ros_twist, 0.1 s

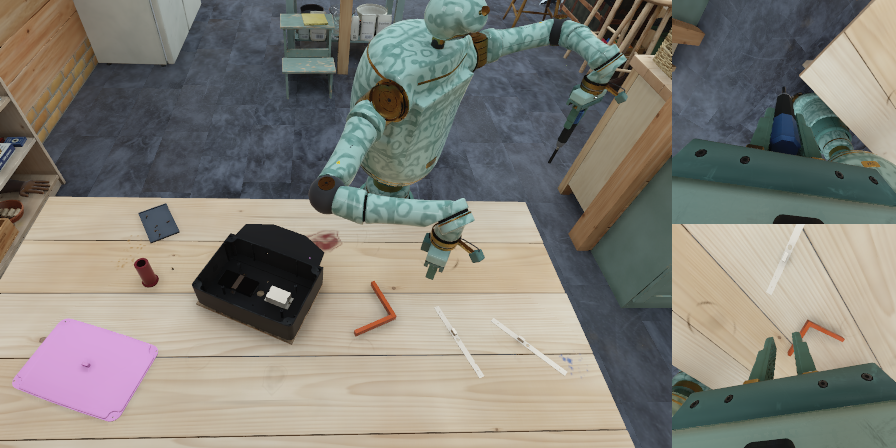R 422 -400 200, 0 -1 -100, 32 -95 1, 24. L 444 310 320, 0 0 -100, -26 -97 0, 27. Base. Camera 629 -1043 1083, -42 50 -76, 73 68 4

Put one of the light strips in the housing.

right_twist: {linear: {x: 0.125, y: 0.007, z: -0.128}, angular: {x: 0.00, y: 0.00, z: -0.81}}
right_gripper: {position: 0.024}
left_twist: {linear: {x: 0.000, y: 0.000, z: 0.000}, angular: {x: 0.00, y: 0.00, z: 0.00}}
left_gripper: {position: 0.000}
cmd_vel: {linear: {x: 0.000, y: 0.000}, angular: {z: 0.00}}
